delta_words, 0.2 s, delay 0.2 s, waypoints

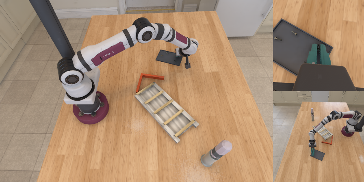R 211 711 746, -3 79 61, 100 0 5, 6. Camera 1489, -5 82 57, 100 6 0

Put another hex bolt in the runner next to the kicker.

R up 3 close 6
